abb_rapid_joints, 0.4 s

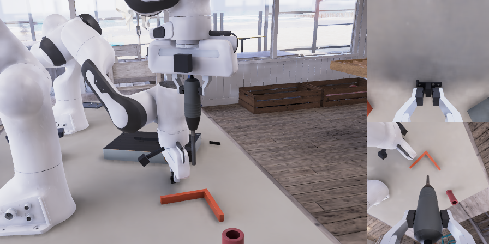R joints 5 -30 -21 148 -12 61 -58, 431 -469 323, 0 0 -100, 78 -63 0, 38. L joints 84 64 -32 75 38 52 47, 417 -277 16, 0 0 -100, -7 100 0, 14. Camera 260 -1189 486, 19 93 -31, 98 -21 -4
T_ROB_R: MoveAbsJ [5.5,-29.7,-20.7,147.8,-11.6,60.9,-58.1], vmax, fine, tool0;
T_ROB_R: g_MoveTo 37.7;
T_ROB_L: MoveAbsJ [84.1,63.9,-32.4,75.3,38.1,51.6,46.7], vmax, fine, tool0;
T_ROB_L: g_MoveTo 14.0;

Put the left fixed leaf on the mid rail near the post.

T_ROB_R: MoveAbsJ [5.5,-29.8,-20.6,147.7,-11.6,61.1,-58.0], vmax, fine, tool0;
T_ROB_R: g_MoveTo 0.0;
T_ROB_L: MoveAbsJ [84.0,64.0,-32.3,75.0,38.0,51.7,46.8], vmax, fine, tool0;
T_ROB_L: g_MoveTo 0.0;
